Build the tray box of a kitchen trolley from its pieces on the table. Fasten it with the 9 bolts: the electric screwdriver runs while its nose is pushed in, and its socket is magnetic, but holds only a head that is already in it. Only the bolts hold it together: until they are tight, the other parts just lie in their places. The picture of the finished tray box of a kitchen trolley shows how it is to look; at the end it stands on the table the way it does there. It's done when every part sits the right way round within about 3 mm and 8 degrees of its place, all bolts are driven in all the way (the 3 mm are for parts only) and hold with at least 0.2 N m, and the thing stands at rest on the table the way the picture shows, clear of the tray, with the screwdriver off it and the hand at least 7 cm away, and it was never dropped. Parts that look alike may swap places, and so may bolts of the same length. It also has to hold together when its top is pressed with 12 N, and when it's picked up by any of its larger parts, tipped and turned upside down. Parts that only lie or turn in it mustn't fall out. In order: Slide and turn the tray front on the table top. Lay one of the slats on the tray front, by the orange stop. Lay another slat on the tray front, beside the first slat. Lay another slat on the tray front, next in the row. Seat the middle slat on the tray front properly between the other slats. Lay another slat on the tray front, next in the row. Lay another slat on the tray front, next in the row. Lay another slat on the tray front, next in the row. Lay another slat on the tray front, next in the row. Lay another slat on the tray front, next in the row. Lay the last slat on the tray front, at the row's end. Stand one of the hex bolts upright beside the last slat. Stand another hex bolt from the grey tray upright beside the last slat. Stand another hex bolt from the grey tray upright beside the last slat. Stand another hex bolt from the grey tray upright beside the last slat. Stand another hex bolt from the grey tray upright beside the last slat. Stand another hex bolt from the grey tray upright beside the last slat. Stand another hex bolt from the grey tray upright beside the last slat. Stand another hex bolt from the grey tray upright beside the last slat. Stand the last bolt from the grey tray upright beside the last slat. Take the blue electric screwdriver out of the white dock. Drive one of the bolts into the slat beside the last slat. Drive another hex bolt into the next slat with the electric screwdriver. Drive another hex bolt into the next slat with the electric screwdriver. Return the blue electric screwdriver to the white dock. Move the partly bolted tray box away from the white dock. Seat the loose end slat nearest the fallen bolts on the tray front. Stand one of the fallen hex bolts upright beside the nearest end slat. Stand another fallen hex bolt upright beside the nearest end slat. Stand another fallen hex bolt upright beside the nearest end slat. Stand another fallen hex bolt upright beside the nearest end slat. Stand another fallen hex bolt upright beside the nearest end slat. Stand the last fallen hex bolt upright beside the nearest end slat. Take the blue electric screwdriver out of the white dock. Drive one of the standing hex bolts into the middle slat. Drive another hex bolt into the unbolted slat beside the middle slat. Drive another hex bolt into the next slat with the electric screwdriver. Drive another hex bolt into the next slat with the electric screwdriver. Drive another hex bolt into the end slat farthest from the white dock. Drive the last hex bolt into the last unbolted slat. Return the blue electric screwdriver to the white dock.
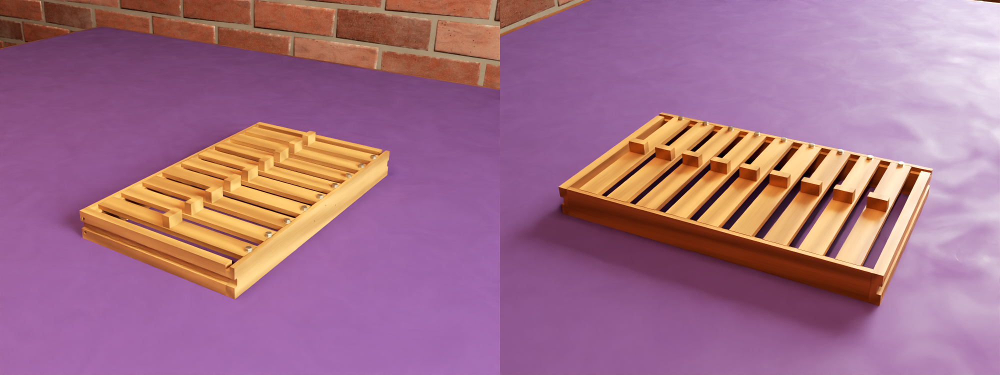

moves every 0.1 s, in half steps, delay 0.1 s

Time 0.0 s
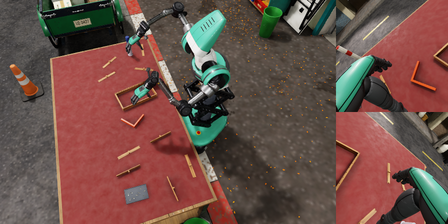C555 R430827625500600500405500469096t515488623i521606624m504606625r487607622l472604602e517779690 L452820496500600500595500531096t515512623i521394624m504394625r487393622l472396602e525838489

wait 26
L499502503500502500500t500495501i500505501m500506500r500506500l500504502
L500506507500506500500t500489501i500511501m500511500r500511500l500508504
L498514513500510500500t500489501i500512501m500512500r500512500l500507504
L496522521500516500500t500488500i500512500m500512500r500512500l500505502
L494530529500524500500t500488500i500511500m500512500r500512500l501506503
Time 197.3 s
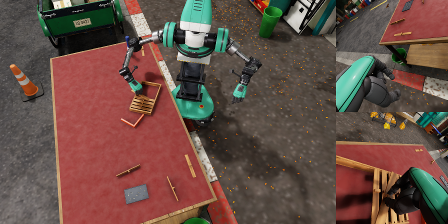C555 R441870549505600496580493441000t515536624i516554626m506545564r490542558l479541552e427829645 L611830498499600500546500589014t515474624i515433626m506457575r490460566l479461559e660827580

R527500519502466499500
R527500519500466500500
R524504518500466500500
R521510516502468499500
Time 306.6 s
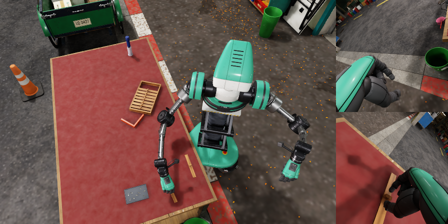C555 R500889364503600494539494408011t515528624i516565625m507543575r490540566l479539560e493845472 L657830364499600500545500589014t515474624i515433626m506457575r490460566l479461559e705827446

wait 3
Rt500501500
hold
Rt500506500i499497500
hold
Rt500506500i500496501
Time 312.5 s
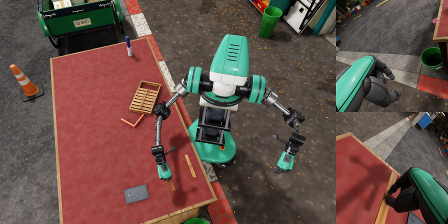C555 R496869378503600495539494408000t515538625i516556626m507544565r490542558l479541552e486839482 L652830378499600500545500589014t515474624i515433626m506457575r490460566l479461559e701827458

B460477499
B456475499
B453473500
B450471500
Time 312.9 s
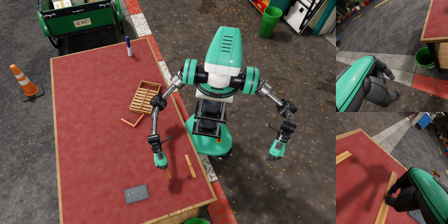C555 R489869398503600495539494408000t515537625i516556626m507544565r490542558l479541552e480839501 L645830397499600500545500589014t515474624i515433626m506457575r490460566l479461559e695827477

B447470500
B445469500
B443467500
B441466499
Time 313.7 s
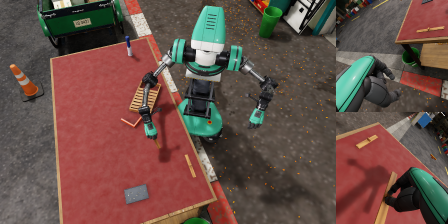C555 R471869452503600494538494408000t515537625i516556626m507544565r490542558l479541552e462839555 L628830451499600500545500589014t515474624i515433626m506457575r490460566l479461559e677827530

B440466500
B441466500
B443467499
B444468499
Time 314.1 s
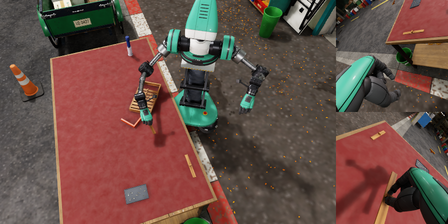C555 R462869481503600494538494408000t515537625i516556626m507544565r490542558l479541552e453839583 L618830480499600500545500589014t515474624i515433626m506457575r490460566l479461559e668827558

B446470500
B450471500
B453473500
B455474500
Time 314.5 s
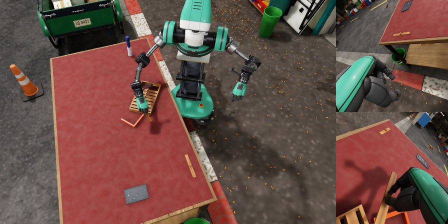C555 R454869506503600494538494408000t515537625i516556626m507544565r490542558l479541552e445839609 L610830505499600500546500589014t515474624i515433626m506457575r490460566l479461559e660827583

B459476500
B463479500
B467482499
B471484499
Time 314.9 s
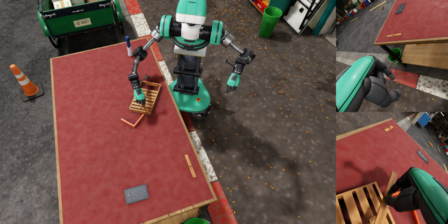C555 R448869525503600494538493408000t515537625i516556626m507544565r490542558l479541552e439839628 L604830524499600500546500589014t515474624i515433626m506457575r490460566l479461559e653827603

B476486500
B481489500
B485491500
B490494500
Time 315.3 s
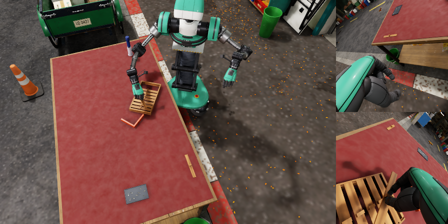C555 R444869536503600494538493408000t515537625i516556626m507544565r490542558l479541552e435839640 L600830534499600500546500589014t515474624i515433626m506457575r490460566l479461559e650827615

hold
hold
R502502496
hold
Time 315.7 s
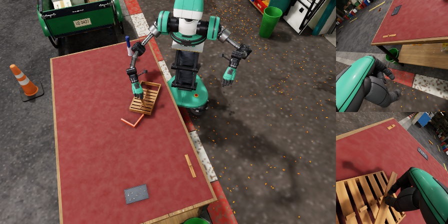C555 R444869537503600494538494408000t515537625i516556626m507544565r490542558l479541552e434839643 L600830536499600500546500589014t515474624i515433626m506457575r490460566l479461559e649827618

hold
hold
hold
hold
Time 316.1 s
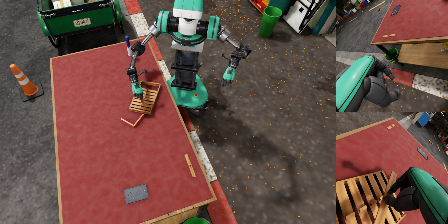C555 R444869537503600494538494408000t515537625i516556626m507544565r490542558l479541552e434839643 L600830536499600500546500589014t515474624i515433626m506457575r490460566l479461559e649827618

hold
hold
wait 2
R501500506500496500500
R503500512500492500500
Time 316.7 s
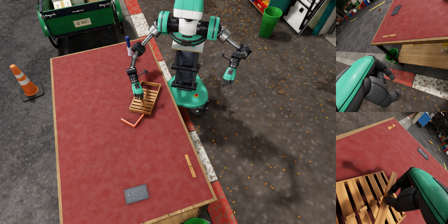C555 R444869537503600494538494408000t515537625i516556626m507544565r490542558l479541552e434839643 L600830536499600500546500589014t515474624i515433626m506457575r490460566l479461559e649827618

R505500525500484500500
R509500536500478500500
R513500546500472500500
R514500552500466500500
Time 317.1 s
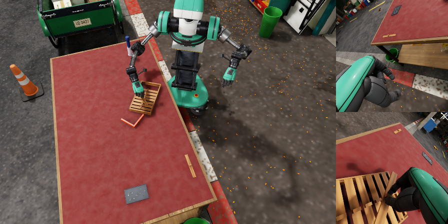C555 R445869542503600494548494413000t515537625i516556626m507544565r490542558l479541552e432840646 L600830536499600500546500589014t515474624i515433626m506457575r490460566l479461559e649827618

R513500555500464500500
R513500555502464499500
R515500554502464499500
R516500555502462499500
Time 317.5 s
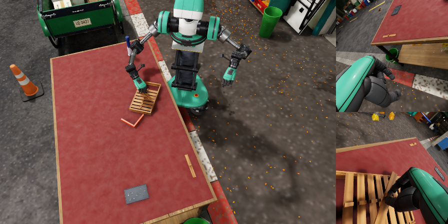C555 R448870554504600495569494428000t515537625i516556626m507544565r490542558l479541552e429841653 L600830536499600500546500589014t515474624i515433626m506457575r490460566l479461559e649827618

R516502555502462499500
R514502556502464499500
R513500555502464499500
R513502555502464499500
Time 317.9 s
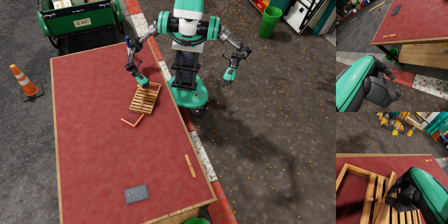C555 R451870566505600496586494449000t515537625i516556626m507544565r490542558l479541552e427841658 L600830536499600500546500589014t515474624i515433626m506457575r490460566l479461559e649827618

R514506548502466499500
R512510541500468500500
R508518530500478500500
R506528518
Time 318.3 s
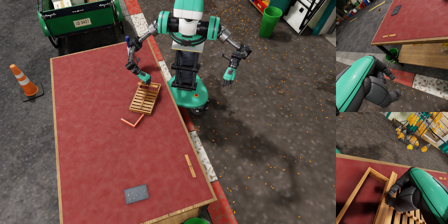C555 R454871576506600498596494472000t515537625i516556626m507544565r490542558l479541552e425842661 L600830536499600500546500589014t515474624i515433626m506457575r490460566l479461559e649827618

R502530508
R502530503502500499500
R500522500
R500514500
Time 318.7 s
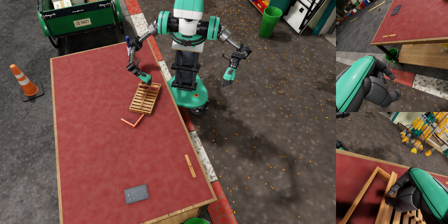C555 R455878579506600498597494476000t515537625i516556626m507544565r490542558l479541552e426843663 L600830536499600500546500589014t515474624i515433626m506457575r490460566l479461559e649827618

R500506500
hold
hold
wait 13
R503502501500504500500
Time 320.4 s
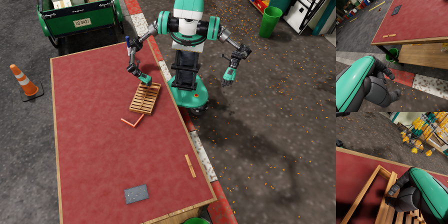C555 R455879578506600499597494476000t515537625i516556626m507544565r490542558l479541552e426844663 L600830536499600500546500589014t515474624i515433626m506457575r490460566l479461559e649827618

R504508500500510500500
R504510500498510501500
R503508501497506499500
R502508499499502498500
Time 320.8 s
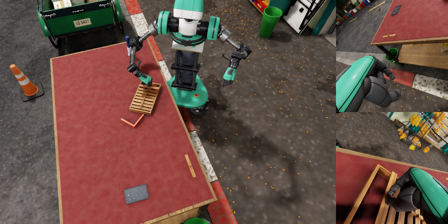C555 R456881578506600498595494471000t515537625i516556626m507544565r490542558l479541552e426845665 L600830536499600500546500589014t515474624i515433626m506457575r490460566l479461559e649827618

R500508500
R500506500
R500504500
R500502500
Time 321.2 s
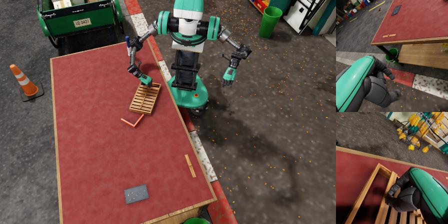C555 R456883578506600498595493470000t515537625i516556626m507544565r490542558l479541552e426845666 L600830536499600500546500589014t515474624i515433626m506457575r490460566l479461559e649827618

R498502501
R497500502
R494500501
hold
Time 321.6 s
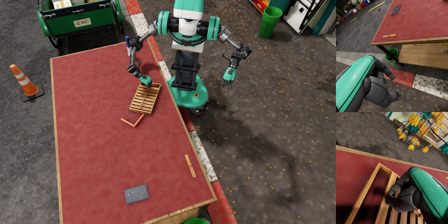C555 R455883578506600498595493470000t515537625i516556626m507544565r490542558l479541552e426845666 L600830536499600500546500589014t515474624i515433626m506457575r490460566l479461559e649827618

R498502501502500503500t501510497
R500502500501500506500
R500504500501500506500
hold
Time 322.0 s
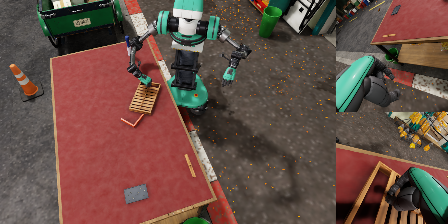C555 R455884578504600498595496470000t515541624i516553626m507544565r490542557l479541552e426845665 L600830536499600500546500589014t515474624i515433626m506457575r490460566l479461559e649827618

R501502502
R503502501
hold
hold
R502502499
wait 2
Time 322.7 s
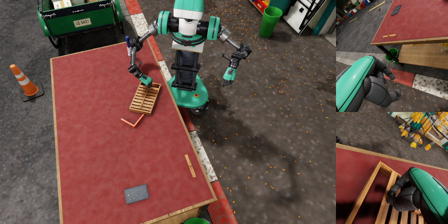C555 R455884578503600499595497470000t515541624i516553625m507544565r490542557l479541552e426845665 L600830536499600500546500589014t515474624i515433626m506457575r490460566l479461559e649827618

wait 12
Rt501506498i501495498
Rt500503499i500498499
Rt500499500i500501500
Rt500499500i500501500
Rt500498500i500502500
Rt500498500i500502500
Rt500495500i499505500
Rt500491500i499507500m500501503r500499504l500499503
Rt500491500m500501504r500499505l500498505
